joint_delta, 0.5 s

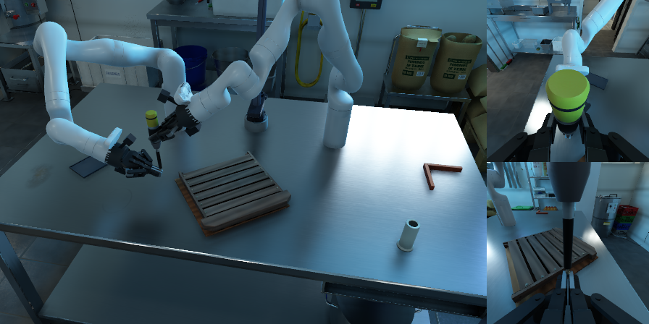R joints -51 69 -48 94 -24 57 125, 520 -241 132, 0 93 -36, 100 0 0, 1. L joints 33 37 -1 83 -68 43 -81, 520 -208 279, 6 -81 -58, -100 -8 0, 31. Camera 1415 218 914, -78 -15 -61, -19 98 0

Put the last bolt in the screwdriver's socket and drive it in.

R504492502503501497494499 L501497502495505505492469
